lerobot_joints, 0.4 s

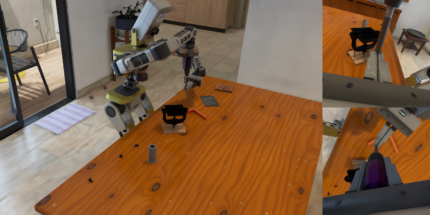R joints 118 6 -85 93 -61 96 -48, 330 54 317, 0 1 -100, 67 74 0, 32. L joints 40 66 -61 124 -36 37 -84, 330 65 177, 0 -98 -18, -100 0 0, 2. Torso joints 349. Base. Camera 1086 -1568 993, -44 77 -47, 86 51 3
{"right_j1.pos": 118.3, "right_j2.pos": 5.8, "right_j3.pos": -84.8, "right_j4.pos": 92.6, "right_j5.pos": -61.2, "right_j6.pos": 96.1, "right_j7.pos": -48.2, "right_grip.pos": 29, "left_j1.pos": 40.0, "left_j2.pos": 66.5, "left_j3.pos": -60.7, "left_j4.pos": 123.5, "left_j5.pos": -36.0, "left_j6.pos": 37.1, "left_j7.pos": -83.8, "left_grip.pos": 2, "t1.pos": 348.5, "forward.pos": 0.0, "left.pos": 0.0, "turn_left.pos": 0.0}

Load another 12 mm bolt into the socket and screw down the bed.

{"right_j1.pos": 120.3, "right_j2.pos": 5.9, "right_j3.pos": -86.8, "right_j4.pos": 92.6, "right_j5.pos": -59.5, "right_j6.pos": 94.4, "right_j7.pos": -32.2, "right_grip.pos": 20, "left_j1.pos": 39.9, "left_j2.pos": 66.5, "left_j3.pos": -60.6, "left_j4.pos": 123.6, "left_j5.pos": -35.8, "left_j6.pos": 37.1, "left_j7.pos": -83.8, "left_grip.pos": 0, "t1.pos": 348.6, "forward.pos": -0.1, "left.pos": 0.0, "turn_left.pos": 0.0}
